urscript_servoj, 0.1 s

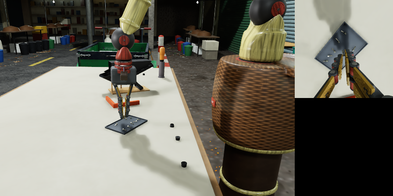R joints -12 30 34 90 0 25 92, 575 117 50, 1 -1 -100, 98 18 0, 6. Torso joints 265. Base. Camera 467 991 400, 2 -95 -31, -100 -2 1
servoj([-0.2100, 0.5313, 0.6012, 1.5643, -0.0065, 0.4334, 1.6070])
rq_move(244)
set_torso([0.265])
set_base([0.000, 0.000, 0.0000])

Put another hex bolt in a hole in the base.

servoj([-0.1349, 0.5068, 0.6058, 1.5890, -0.0051, 0.4369, 1.2080])
rq_move(255)
set_base([0.000, 0.000, 0.0001])
